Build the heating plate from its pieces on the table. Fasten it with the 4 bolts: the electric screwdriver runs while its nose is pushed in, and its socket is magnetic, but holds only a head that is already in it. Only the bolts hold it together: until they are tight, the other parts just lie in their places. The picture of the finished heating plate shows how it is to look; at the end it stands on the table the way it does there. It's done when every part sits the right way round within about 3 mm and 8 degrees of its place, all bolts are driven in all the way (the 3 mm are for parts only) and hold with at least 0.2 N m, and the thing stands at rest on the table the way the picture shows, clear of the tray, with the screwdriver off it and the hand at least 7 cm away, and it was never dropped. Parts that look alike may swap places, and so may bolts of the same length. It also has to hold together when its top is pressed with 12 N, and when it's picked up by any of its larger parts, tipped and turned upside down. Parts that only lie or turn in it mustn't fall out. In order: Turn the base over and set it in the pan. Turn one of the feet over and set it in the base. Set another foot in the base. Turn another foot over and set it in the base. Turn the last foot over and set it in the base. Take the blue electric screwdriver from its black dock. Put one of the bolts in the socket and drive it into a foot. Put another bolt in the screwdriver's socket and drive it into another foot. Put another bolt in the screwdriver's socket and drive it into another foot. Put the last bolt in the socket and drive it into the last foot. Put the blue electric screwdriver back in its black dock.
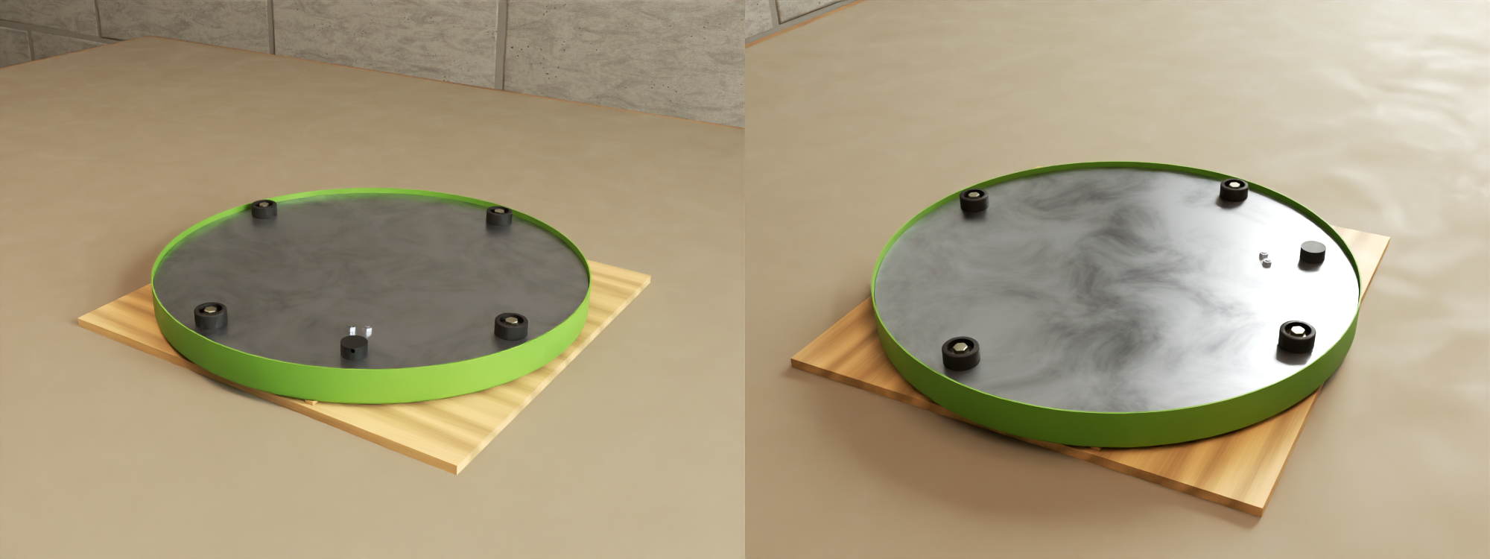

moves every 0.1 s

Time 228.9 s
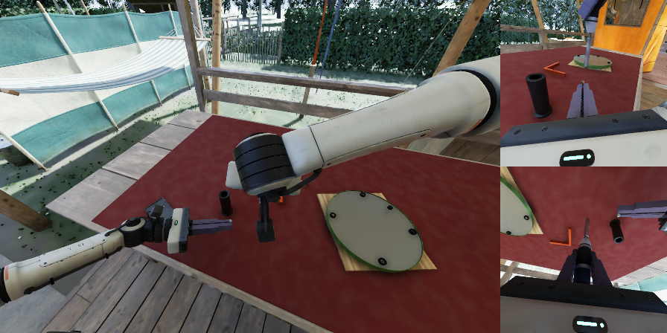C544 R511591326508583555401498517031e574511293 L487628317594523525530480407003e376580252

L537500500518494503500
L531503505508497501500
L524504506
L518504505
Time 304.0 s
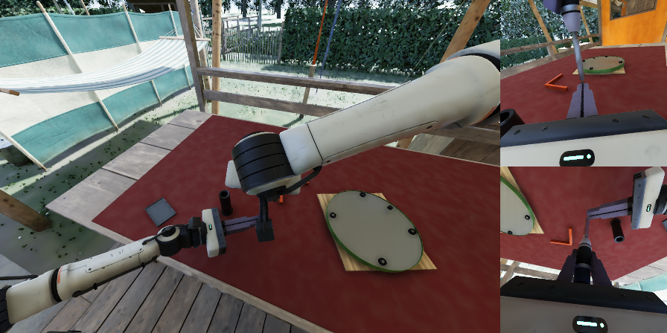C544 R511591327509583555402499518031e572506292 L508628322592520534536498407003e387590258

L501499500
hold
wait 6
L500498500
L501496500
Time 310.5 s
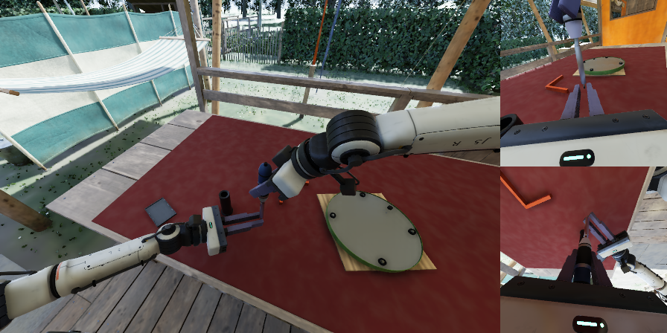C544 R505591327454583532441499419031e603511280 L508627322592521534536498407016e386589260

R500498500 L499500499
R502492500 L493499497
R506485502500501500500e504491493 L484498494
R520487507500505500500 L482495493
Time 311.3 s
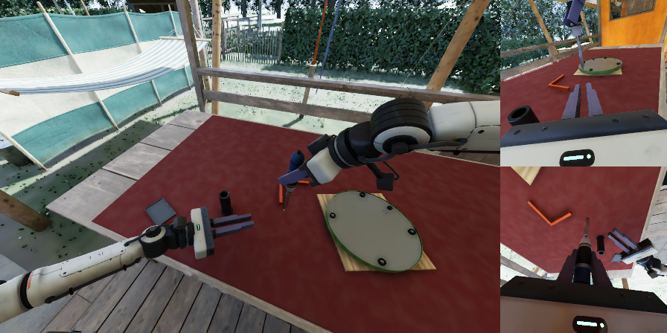C544 R528588335462583541426498433031e614512270 L501624319592521534536498407015e381585255

R548501517500514499500
R549502517500514500500
R549502517500513500500
R549502516500513499500e512505482
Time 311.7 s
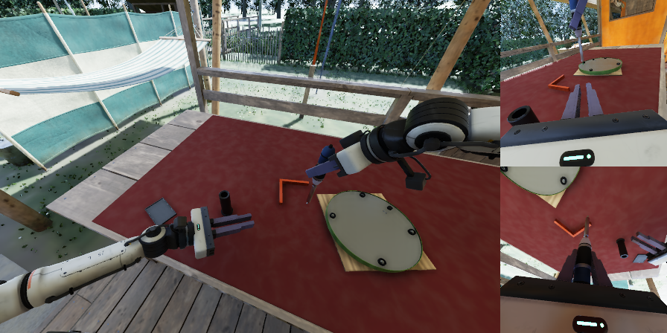C544 R550589342471583548413498450031e622516260 L501624319592521534536498407015e381585255

R548501516500513499500
R548500517500514500500
R548501517500514500500
R548502516500513500500e506504489
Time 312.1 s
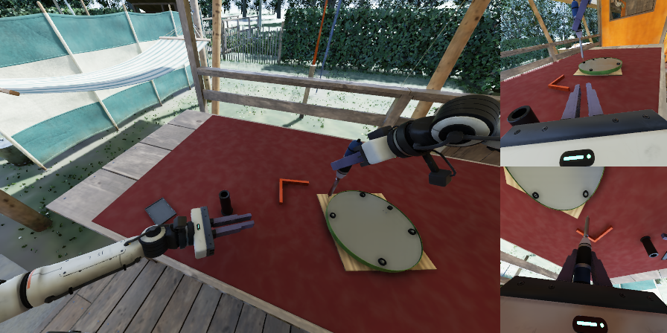C544 R572590349481583552405498469031e626519254 L501623319592521534536498407015e381585255

R548501515500513499500
R549501515501514499500
R549502515500514500500
R550502515500513500500
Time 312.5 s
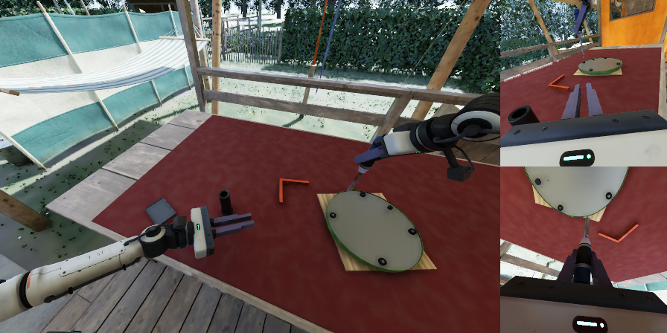C544 R591590354491583555401498487031e628521251 L501623319592521534536498407015e381585255

R549501516500513499500
R549501516500513499500
R547502515501513500500
R534510511501510500500
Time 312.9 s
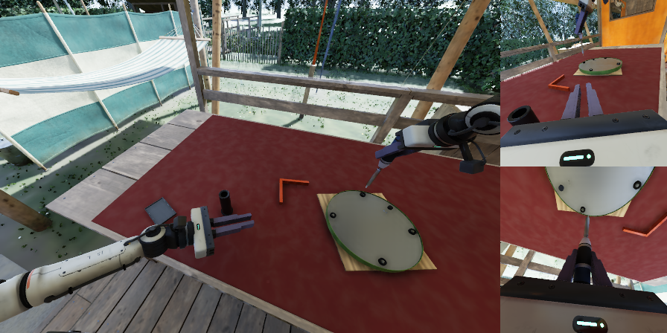C544 R615592361503583556400498508031e628523251 L501623319592521534536498407015e381585255

R519519506500506499500
R508520503
R502515501
R500508499
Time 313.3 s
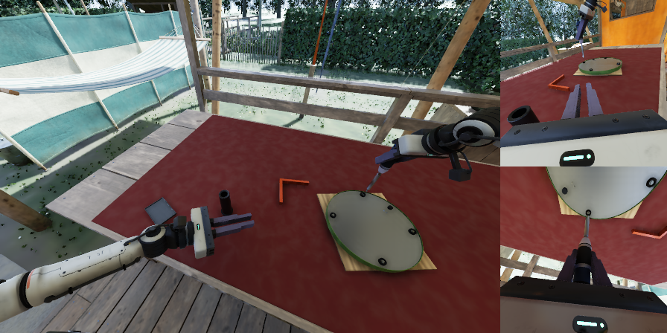C544 R619600362506583555401499512031e628525254 L501623319592521534536498407015e380585255

hold
R499499499
hold
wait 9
R500500500
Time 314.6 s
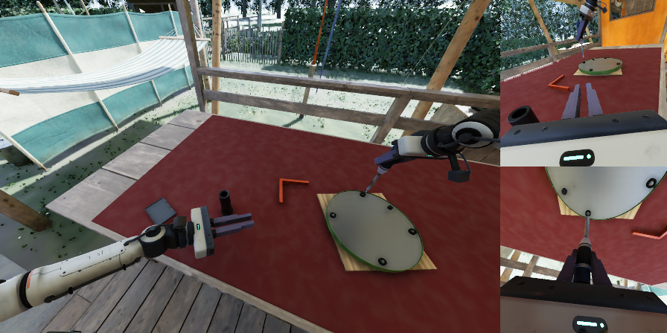C544 R619601362506583555401499512031e628525254 L501623319592521534536498407015e381585255

R500503500
R500506501
R500508502
R500508502
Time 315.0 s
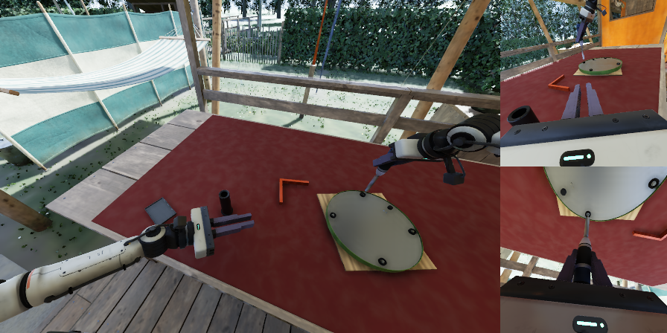C544 R619603363506583555401499512031e628526255 L501623319592521534536498407015e381585255

R500507501
R500505500
R500503500
R500502500
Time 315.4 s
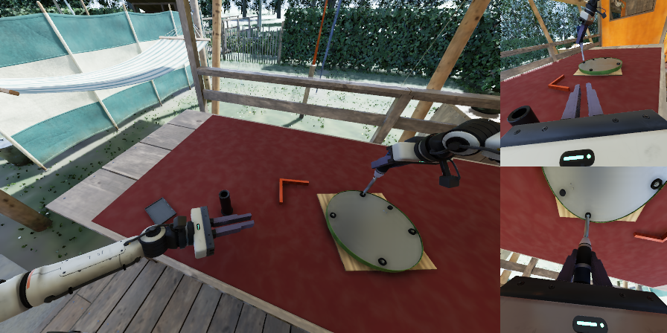C544 R619606363506583555401499512031e627527255 L501623319592521534536498407015e381585255

R500502500
R500502499
hold
hold
hold
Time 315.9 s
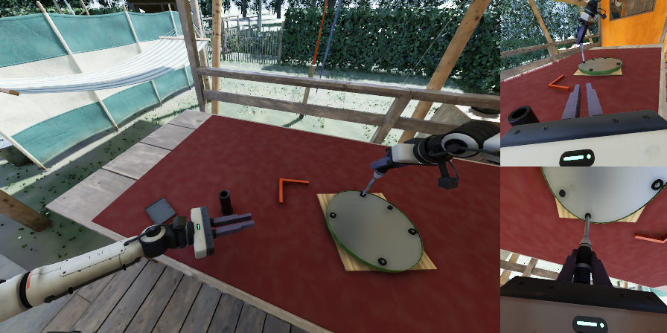C544 R619607363506583555401499512031e627527256 L501623319592521534536498407015e381585255

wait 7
R500501500
R500502500
R500502500
hold
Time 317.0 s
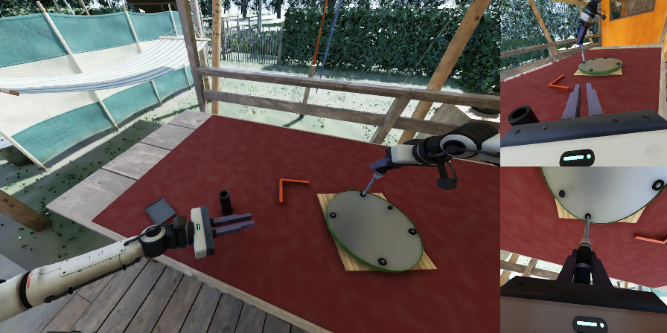C544 R619608363506583555401499512031e627528256 L501623319592521534536498407015e381585255

hold
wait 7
R499500500
R499501499
R499502499
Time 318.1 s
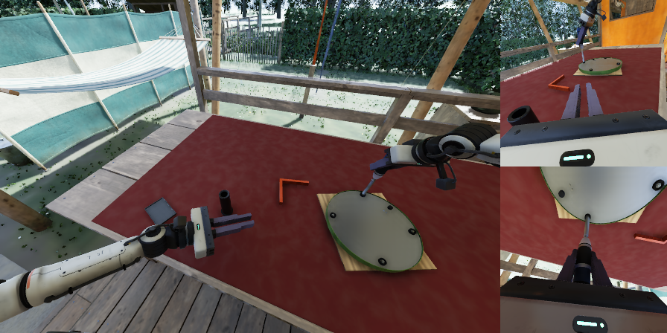C544 R619609363506583555401499512031e627528256 L501623319592521534536498407015e381585255

R500503499
R500504498
R500505498
R500506498
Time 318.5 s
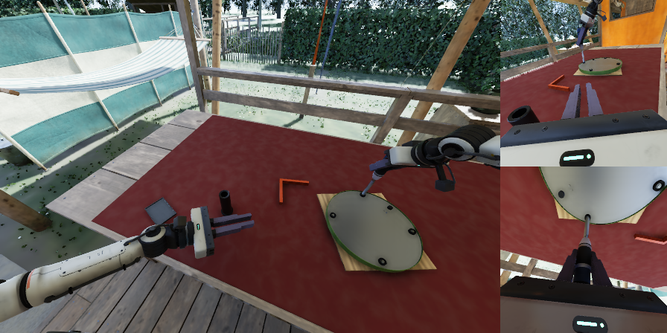C544 R619609363506583556401499512031e628528256 L501623319592521534536498407015e381585255

R500507498
R500507498
R500507498
R500507498
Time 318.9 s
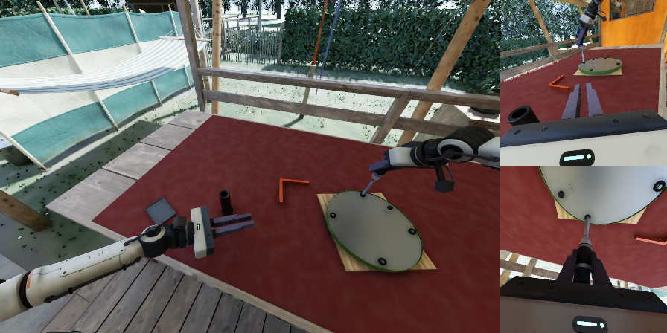C544 R619610363506583556401500511031e628528256 L501623319592521534536498407015e381585255

hold
R500507498
hold
hold
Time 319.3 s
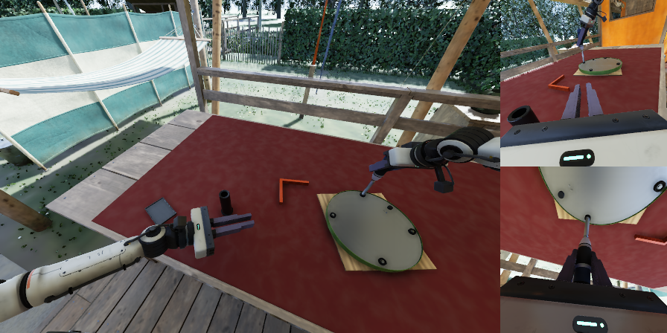C544 R619610363506583556401500511031e628529256 L501623319592521534536498407015e381585255

hold
hold
hold
R500507498
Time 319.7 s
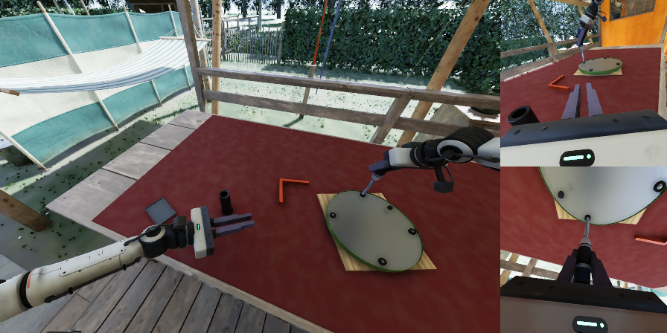C544 R619610363506583556401500511031e628529256 L501623319592521534536498407015e381585255

hold
hold
hold
hold
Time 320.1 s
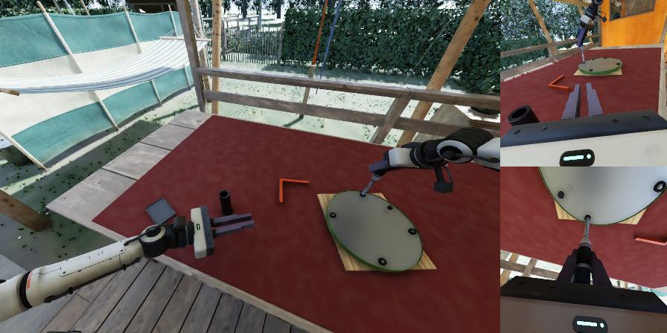C544 R619610363506583556401500511031e628529256 L501623319592521534536498407015e381585255

hold
hold
R500506498
hold
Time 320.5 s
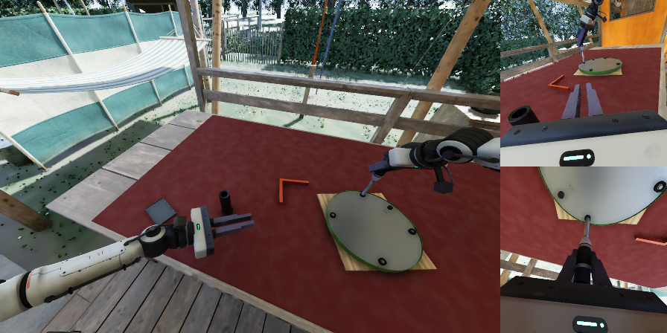C544 R619610363506583556401500511031e628529256 L501623319592521534536498407015e381585255

R500506498
hold
hold
hold
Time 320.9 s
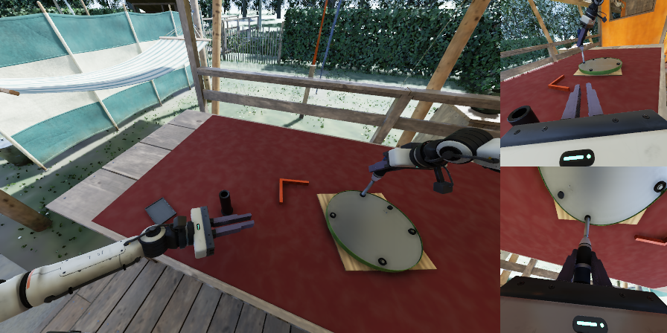C544 R619610363506583556401500511031e628529256 L501623319592521534536498407015e381585255

hold
hold
R500506498
R500507498
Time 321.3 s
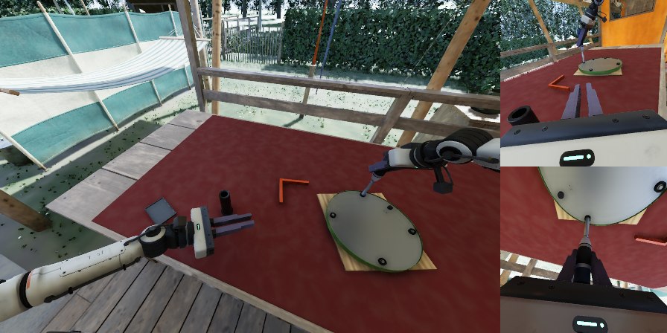C544 R619610363506583556401500511031e628529256 L501623319592521534536498407015e381585255

R500507498
R500507498
hold
hold
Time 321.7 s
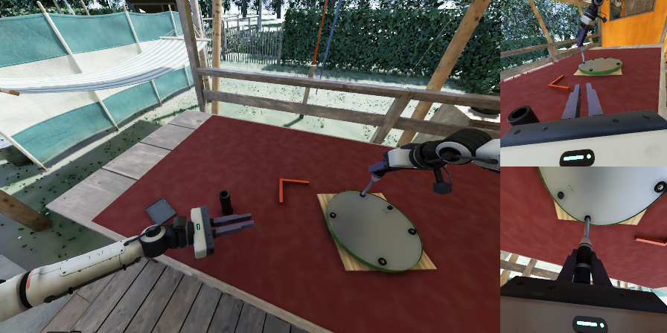C544 R619611363506583556401500511031e628529256 L501623319592521534536498407015e381585255

hold
hold
R500506498499501501500
hold
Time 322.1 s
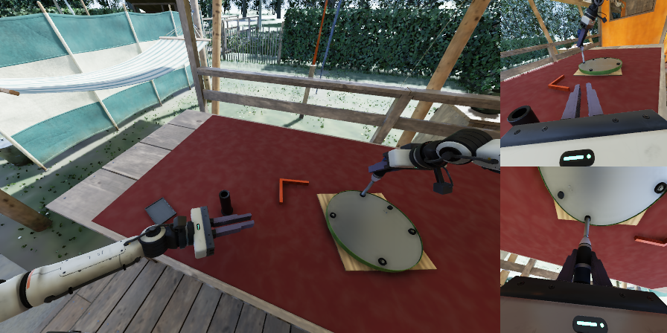C544 R619611363506583556401500510031e628529256 L501623319592521534536498407015e381585255

R500506498
R500507498
hold
hold
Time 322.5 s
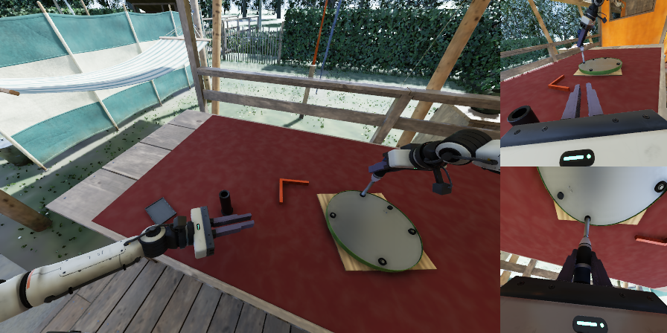C544 R619611363506582556401499512031e628529256 L501623319592521534536498407015e381585255

hold
hold
hold
R500507498
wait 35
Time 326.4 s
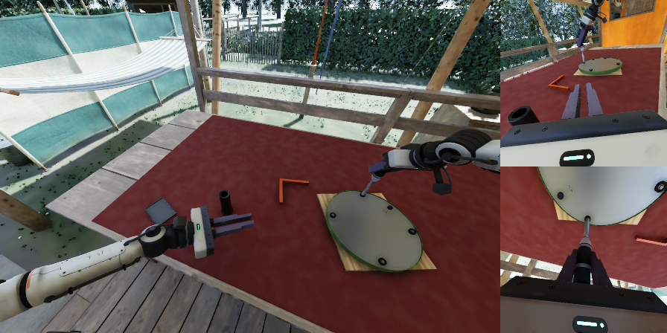C544 R619611363506582556401499512031e628529256 L501623319592521534536498407015e381585255

R500503499
R500497500
R499488500499501501500
R498477500499502502500
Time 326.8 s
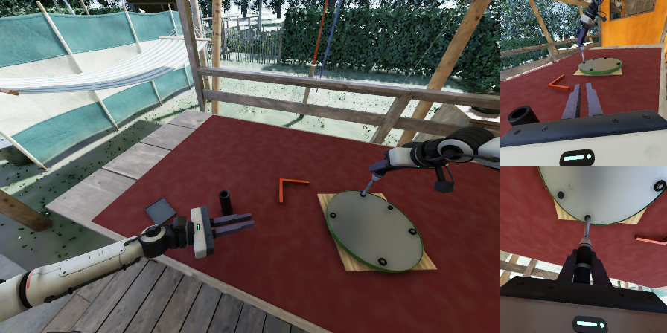C544 R619609363506583556401499513031e627528255 L501623319592521534536498407015e380585255

R487472498499509508500
R474480497499520516500
R465489497499527521500e496492506
R462491497499529523500
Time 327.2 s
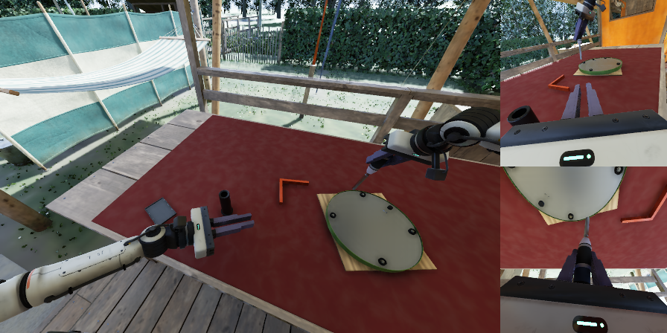C544 R608601361503585553410479538031e627525256 L501623319592521534536498407015e381585255

R461492495499530524500
R461493495498530524500
R462493496497529523500
R462493495497529523500e493494509
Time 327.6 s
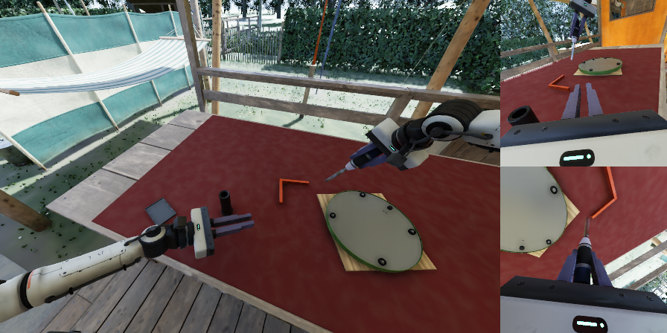C544 R589599358496586551449454573031e625524260 L501623319592521534536498407015e381585255

R462493495497530523500
R462493495495530523500
R461493496494530523500
R462493496493530523500
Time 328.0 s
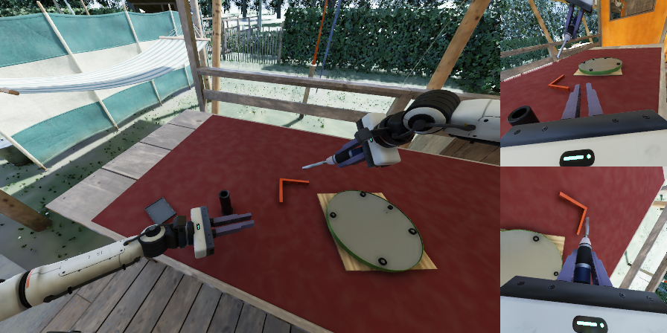C544 R570595356489587549504451587031e621521265 L501623319592521534536498407015e380585255

R462493495493530523500e490494513
R462493495492530522500
R461492495491530522500
R461493495490530521500
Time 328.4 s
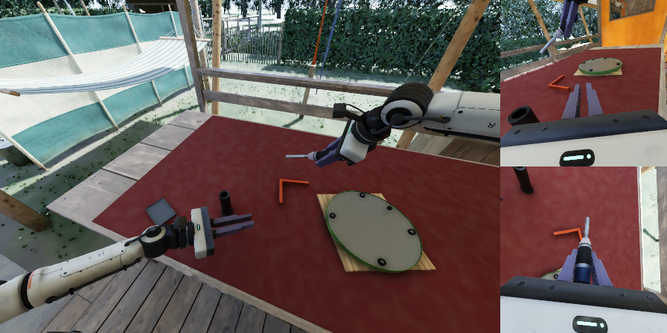C544 R552592355481587545557472577031e616520271 L501624319592521534536498407015e381585255

R461492495490530521500
R462492495489530520500e485494513
R462492495488530520500
R462493496487530519500
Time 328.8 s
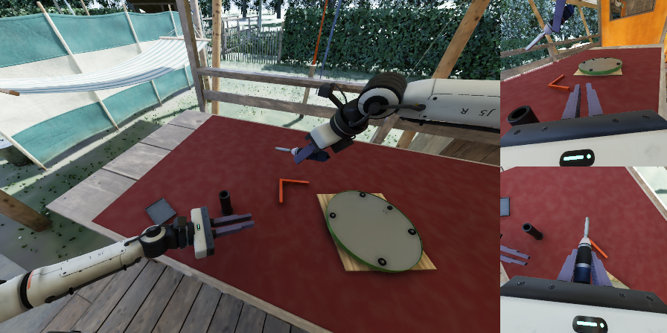C544 R534588354474588540590506544031e609517277 L501624319592521534536498407015e381585255

R462494495486529518500
R462493494485529518500
R462492494484530518500e480494512
R462492495483530517500
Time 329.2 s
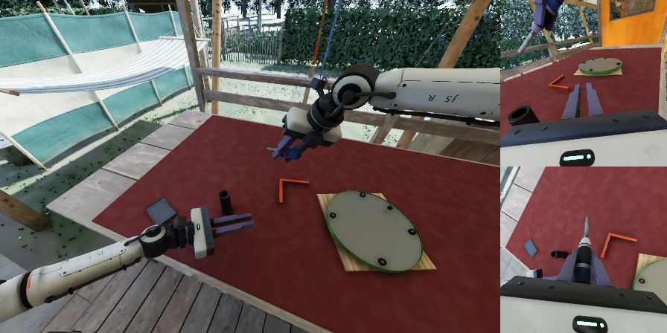C544 R519585354468588534594534502031e600516283 L501623319592521534536498407015e381585255

R462492495483529516500
R462492495482529515500
R462492494481529513500
R462493494480529512500
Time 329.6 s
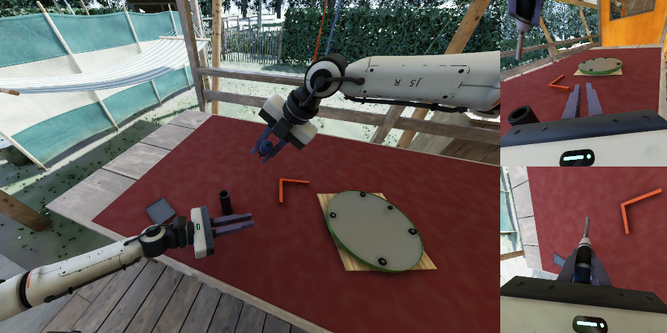C544 R501581352460588524569547445031e590514289 L501623319592521534536498407015e380585255

R462492494479529512500
R463492495478529511500
R463492495478528511500
R463492494478528510500
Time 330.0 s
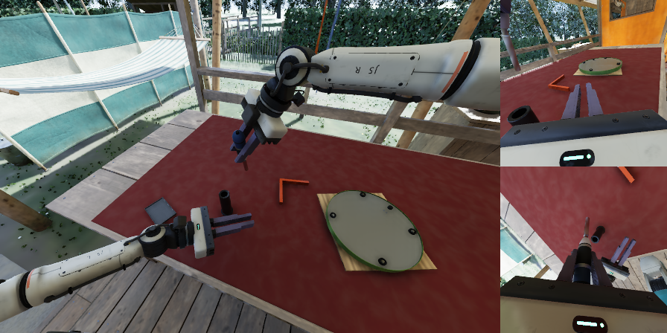C544 R485579350453587513529530409031e578514293 L501623319592521534536498407015e381585255

R463496494477527510500
R464501494478526510500
R474509496484519507500
R488517499493509503500
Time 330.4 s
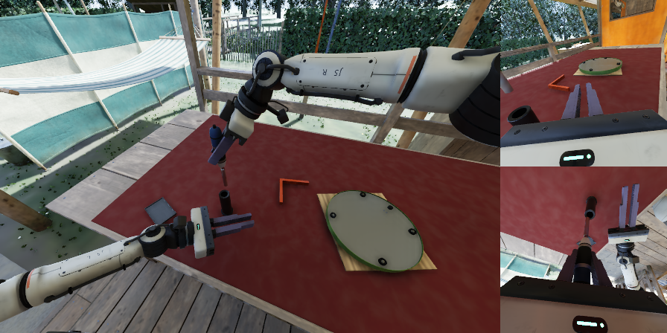C544 R472581348445584505491500400031e568516296 L501623319592521534536498407015e381585255

R498516500
R501507499
hold
R500499500500500500500
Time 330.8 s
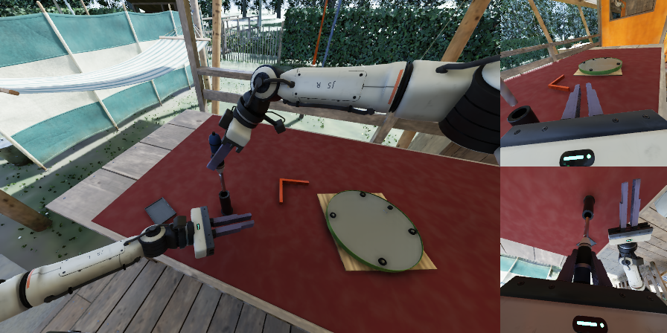C544 R471585348445583505489499401031e568519297 L501623319592521534536498407015e381585255

R500499500
hold
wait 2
R501499500500501500500
hold
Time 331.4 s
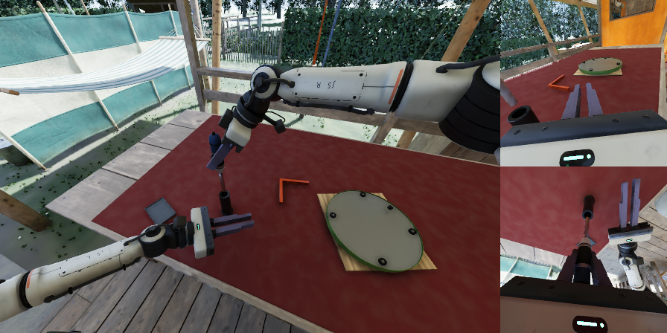C544 R471585347445583505489498401031e568518297 L501623319592521534536498407015e381585255

R500499500
R500501500
R499508500
R499516500
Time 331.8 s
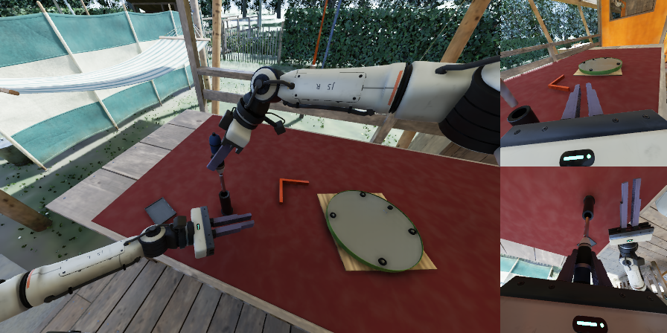C544 R471587348445583505488498401031e568519297 L501623319592521534536498407015e381585255

R499521500
R499524500
R500526499
R500526500
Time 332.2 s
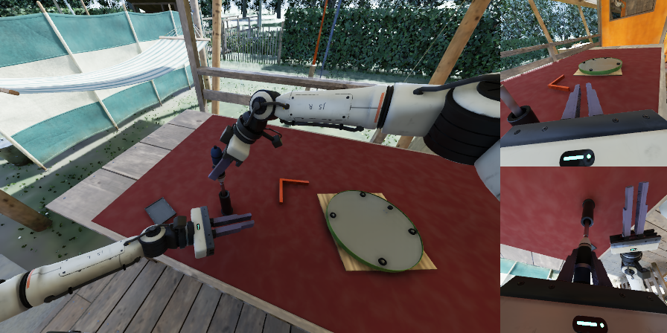C544 R470598348445583505488498401031e567525298 L501623319592521534536498407015e381585255

R501525500
R500522500
R500517500
R501512500
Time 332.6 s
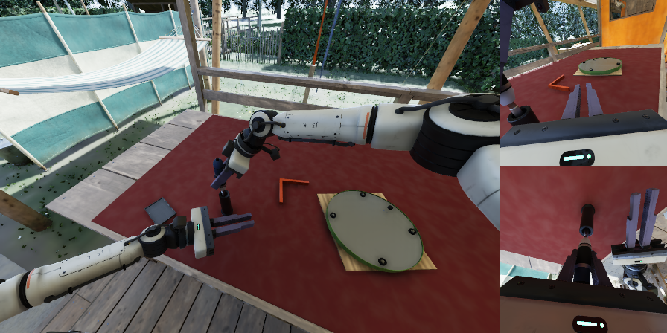C544 R470608348445583505488498401031e567530299 L501623319592521534536498407015e381585255

R501510500
R500511500
R500511500
R500511500
